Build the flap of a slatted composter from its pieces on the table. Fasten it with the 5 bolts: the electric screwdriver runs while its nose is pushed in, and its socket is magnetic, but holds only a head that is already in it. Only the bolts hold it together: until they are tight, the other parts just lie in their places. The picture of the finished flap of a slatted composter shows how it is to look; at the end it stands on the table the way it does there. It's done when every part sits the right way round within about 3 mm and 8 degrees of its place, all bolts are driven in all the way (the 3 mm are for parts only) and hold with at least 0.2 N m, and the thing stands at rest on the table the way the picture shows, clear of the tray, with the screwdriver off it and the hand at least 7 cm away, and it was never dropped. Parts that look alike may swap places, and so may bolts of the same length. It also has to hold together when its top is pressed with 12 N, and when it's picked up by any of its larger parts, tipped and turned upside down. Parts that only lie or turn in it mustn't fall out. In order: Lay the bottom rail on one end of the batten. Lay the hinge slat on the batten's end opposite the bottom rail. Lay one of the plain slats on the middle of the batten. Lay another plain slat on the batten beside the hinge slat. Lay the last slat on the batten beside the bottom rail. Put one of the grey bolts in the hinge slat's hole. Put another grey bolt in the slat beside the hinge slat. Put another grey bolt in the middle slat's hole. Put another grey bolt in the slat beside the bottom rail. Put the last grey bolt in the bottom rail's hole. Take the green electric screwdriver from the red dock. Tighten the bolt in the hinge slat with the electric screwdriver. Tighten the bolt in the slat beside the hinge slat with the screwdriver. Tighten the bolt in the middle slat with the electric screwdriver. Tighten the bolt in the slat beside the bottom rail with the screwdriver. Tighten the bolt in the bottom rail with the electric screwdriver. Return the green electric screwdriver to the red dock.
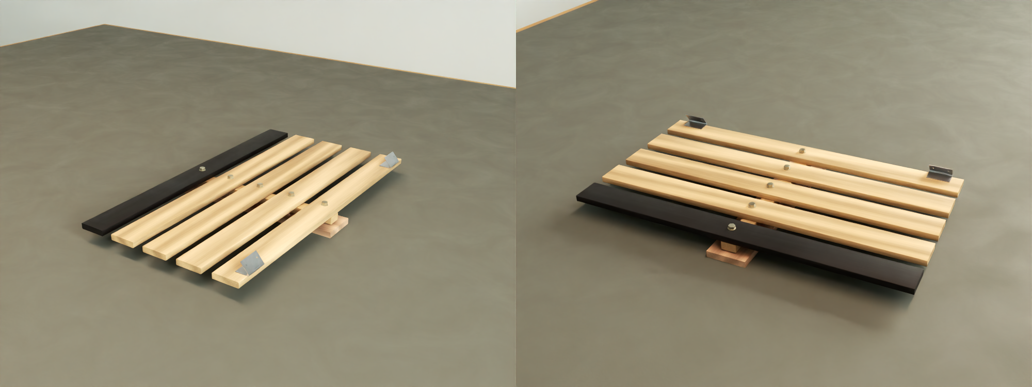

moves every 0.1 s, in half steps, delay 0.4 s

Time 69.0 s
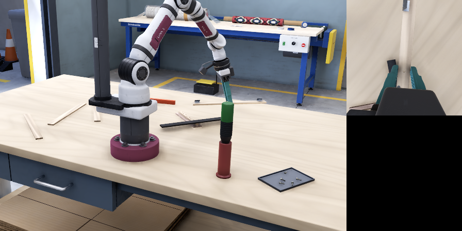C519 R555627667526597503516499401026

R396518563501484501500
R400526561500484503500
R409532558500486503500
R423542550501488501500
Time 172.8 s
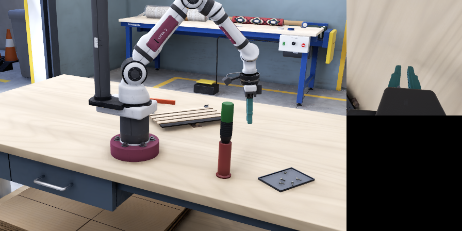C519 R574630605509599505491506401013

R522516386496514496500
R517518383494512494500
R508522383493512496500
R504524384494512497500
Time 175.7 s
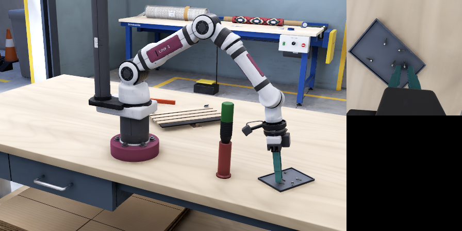C519 R581649533516598494465500406013

R500508500
R500508500
hold
hold
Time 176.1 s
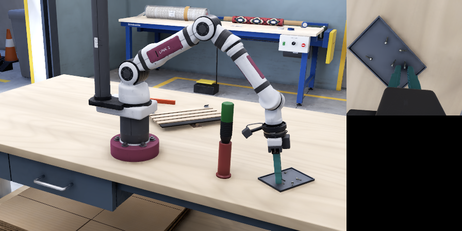C519 R581650533517599495472500404013

R500502500500500500487
hold
hold
hold
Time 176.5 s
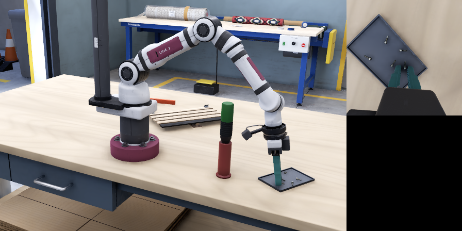C519 R581651533517599495472500404013

hold
hold
hold
hold
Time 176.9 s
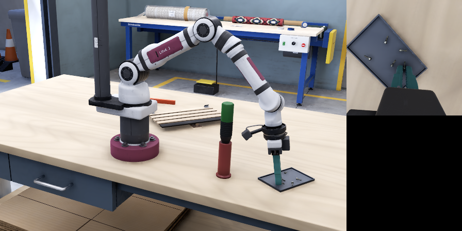C519 R581651533517599495472500404006

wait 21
R500498500
R500488500
R503474506501500499500
R507458521504500499500
R515450544510500499500
R526448570516500496500
R532454592521500496500
R527462608524500499500
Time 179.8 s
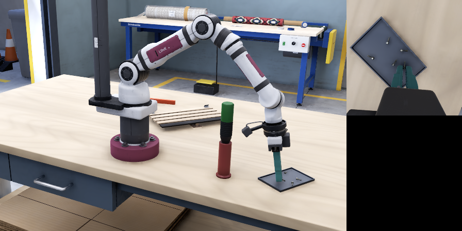C519 R581646535517598496472501404006

R523470612524500499500
R520476612525498500500
R516478608527498502500
R509478606527498505500
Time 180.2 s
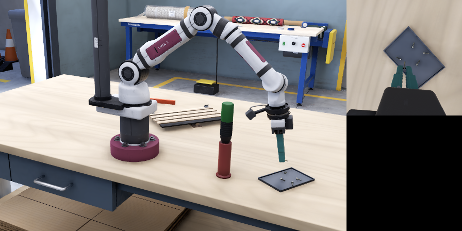C519 R587637552519598508472513405006

R502480608527498507500
R499484607525498509500
R493486610525498512500
R485488613525498514500
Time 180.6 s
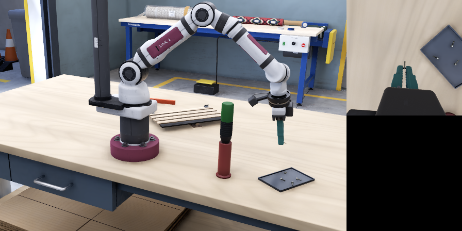C519 R590632575518595524472529408006

R479488616524498516500
R476488613522498517500
R473490607521496519500
R468490604521496521500
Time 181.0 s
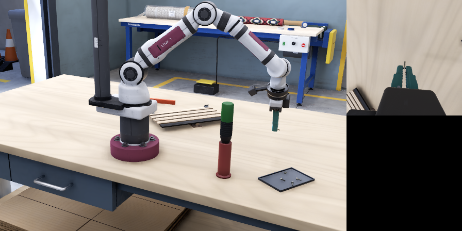C519 R588628600509590542470543415006

R462492604520496523500
R456496604518496524500
R454498604517494526500
R452496600515494527500
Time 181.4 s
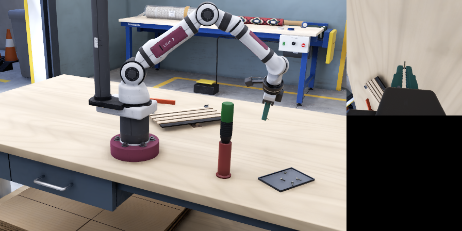C519 R584626620498585553466549420006

R447496597512494530500
R438496597511494531500
R428500595510492533500
R424504588508490531500
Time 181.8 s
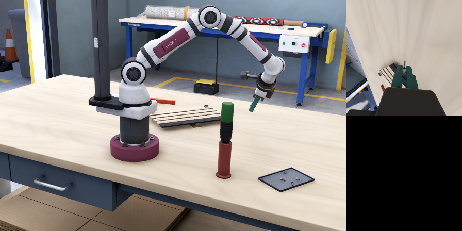C519 R574625641481577561460550424006

R420508584505490534500
R419512580502490534500
R416512577501490535500
R410510574498488535500
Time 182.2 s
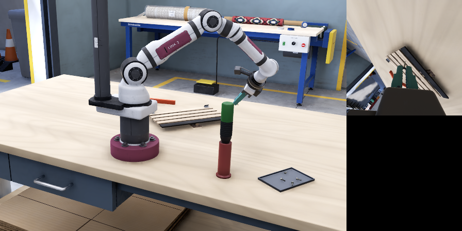C519 R561625660462567564453545424006

R409508567495486535500
R410510557493486535500
R409512550490486535500
R405520546488486534500
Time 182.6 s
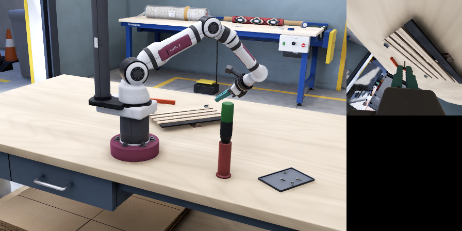C519 R543627677442555560450534420006

R405528543487484532500
R412534536487486530500
R429538525488488523500
R456540515493494513500
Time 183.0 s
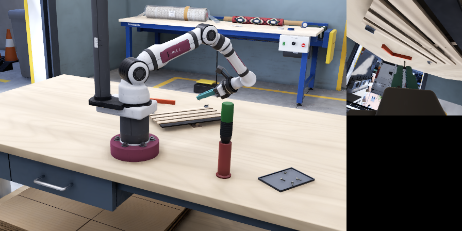C519 R525630688424543549452516413006

R480538508497498506500
R494530503
R500520503500500500500
hold
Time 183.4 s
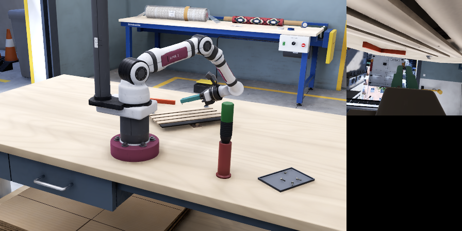C519 R510637694414533539459501409006

R501504501
hold
hold
hold
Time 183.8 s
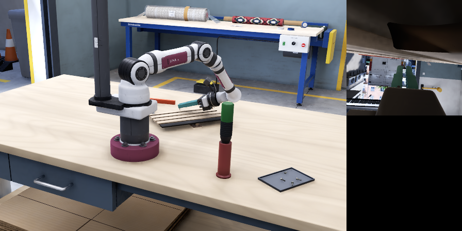C519 R510642694414533539459501409006

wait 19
R500502500
hold
R500502500
R501504501
hold
R500504500
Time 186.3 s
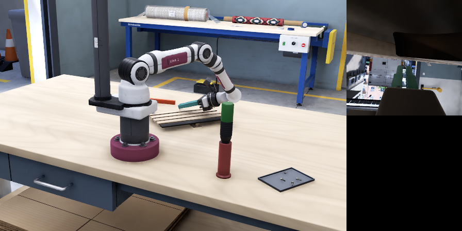C519 R510642694414533539459501409006

R500504500
hold
R500502500
hold
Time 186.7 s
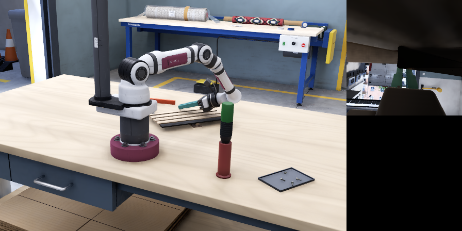C519 R510643695414533539459501409006

hold
hold
hold
hold
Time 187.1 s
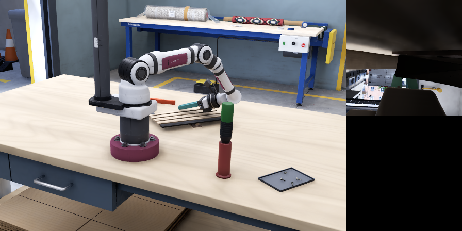C519 R510643695414533539459501409006

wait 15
R500502500
R500504500
R500504500
R500504500
R500504500
hold
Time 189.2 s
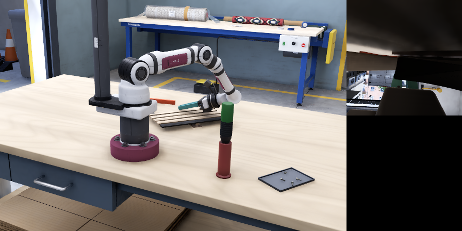C519 R510644695414533539459501409006

R500502500500500500515
R500502500500500500506
hold
hold
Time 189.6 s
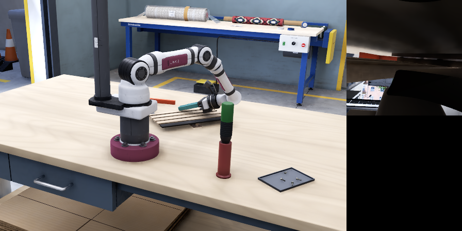C519 R510644695414533539459501409006

hold
hold
hold
hold
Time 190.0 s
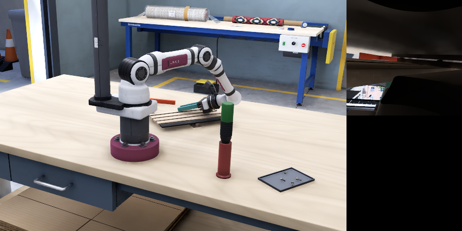C519 R510645695414533539459501409012

hold
hold
hold
hold
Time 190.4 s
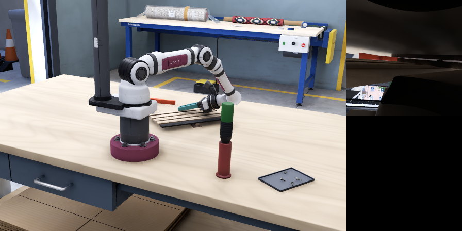C519 R510645695414533539459501409012

hold
hold
hold
hold
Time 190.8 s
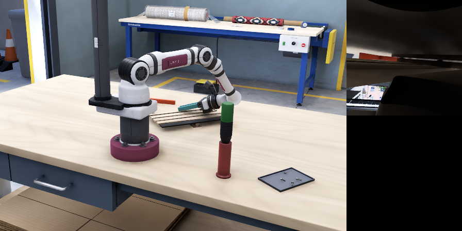C519 R510645695414533539459501409012

hold
hold
hold
hold
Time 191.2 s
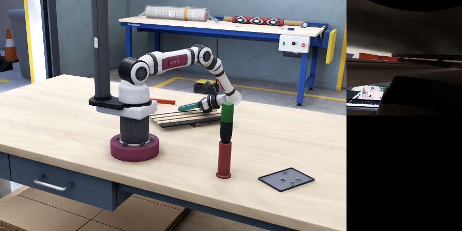C519 R510645695414533539459501409012

hold
hold
hold
hold
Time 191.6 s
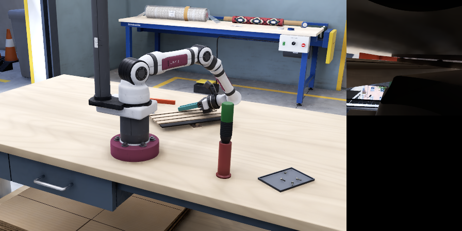C519 R510645695414533539459501409012

hold
hold
hold
hold
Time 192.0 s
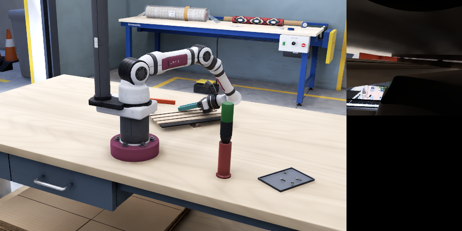C519 R510645695414533539459501409012

hold
hold
hold
hold
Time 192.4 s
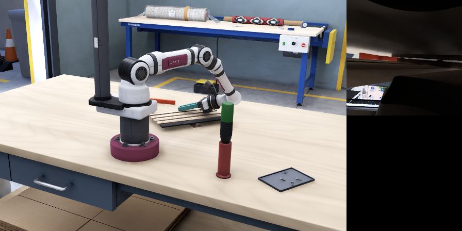C519 R510645695414533539459501409012

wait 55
R500492500
R500482500
R506468492499500499500
R516456479499500496500
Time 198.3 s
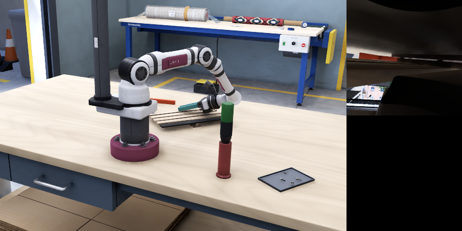C519 R510645695414533539459501409012

R529454455499502490500
R545460431497504483500
R550470414496504479500
R552476407496504476500
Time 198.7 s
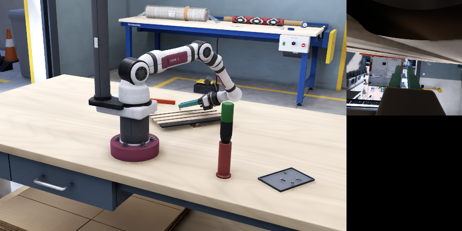C519 R511639693415534539459501409012

R552480404495504474500
R556482403493504473500
R558486402489504472500
R556490397488504470504
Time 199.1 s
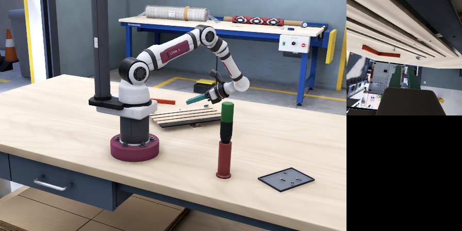C519 R521632676422547542455506411012

R555494396488504470500
R556498400486504469500
R558500402485506467500
R558500402485506467497
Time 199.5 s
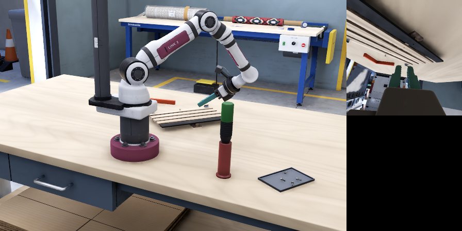C519 R533628653438566542452511413012

R559502400483506469500
R565502403482504470500
R567502403480504472500
R566504402480506472500
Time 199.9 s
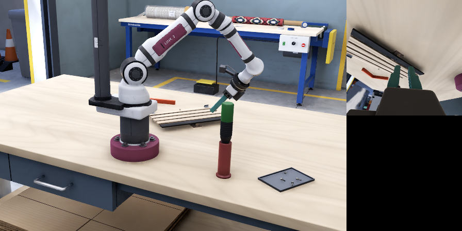C519 R544628635454580539451513414016

R565506400480506474500
R563508402480504474500
R565512403480504477500
R569516405482504479500
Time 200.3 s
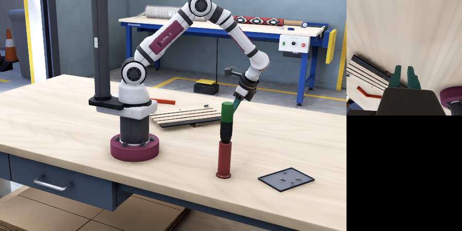C519 R557629615473591530450513415013

R567518403482504479500
R562516400480504480500
R558516399482504481500
R558516399483504483500
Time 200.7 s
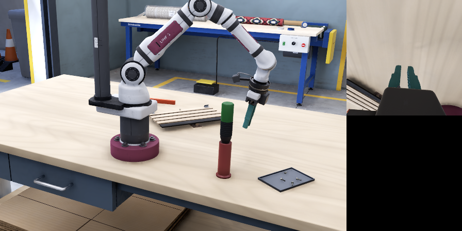C519 R570631595488597519449511415013

R556518397482502484500
R553520397482502484500
R548526397483504486500
R545532397485504487500
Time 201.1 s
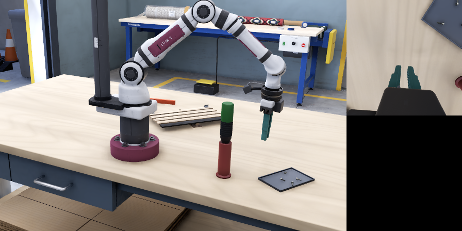C519 R582634575501600508448507415013

R539536406486502489500
R532538418487500490500
R523536441490502493500
R513532465493502496500
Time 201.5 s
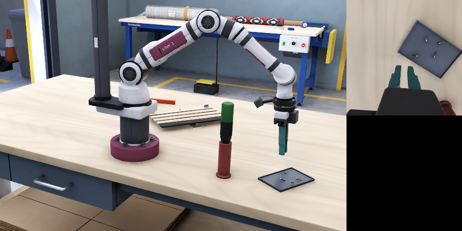C519 R591640554509600498447503415013

R504522484496500496500
R503510494
hold
hold
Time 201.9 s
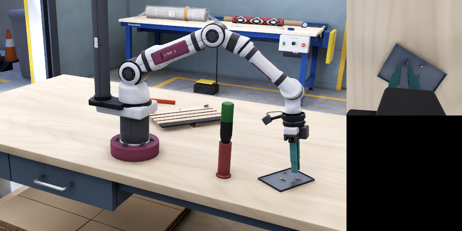C519 R596647541513599492446500416013

hold
hold
hold
hold
hold
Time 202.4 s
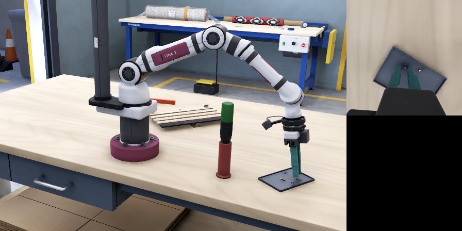C519 R596648540515598491446500416013

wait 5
R500502500500498500500
R499506499500496500500
R499510499500494500500
R497512500
R499510501
R499508501
R497506500
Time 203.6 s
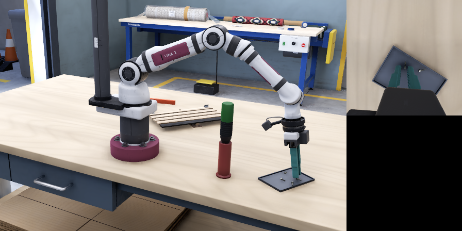C519 R596649540515598491448500414013

hold
hold
hold
R501500499500500500487
